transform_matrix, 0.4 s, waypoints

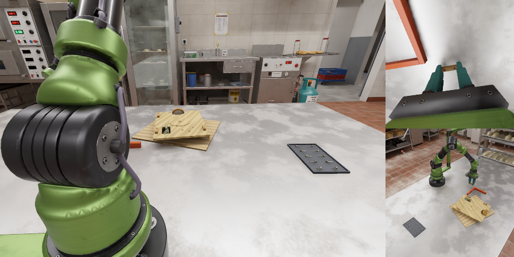R 297 196 27, 0 0 -100, -100 -1 0, 34. Camera -174 -122 314, 90 -2 -43, -3 -100 -1
matrix: 0.006 -1.000 0.000 0.297 -1.000 -0.006 0.002 0.196 -0.002 0.000 -1.000 0.027; gripper: 0.034

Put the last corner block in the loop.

matrix: 0.021 -1.000 -0.003 0.355 -1.000 -0.021 -0.001 0.169 0.001 0.003 -1.000 0.087; gripper: 0.031
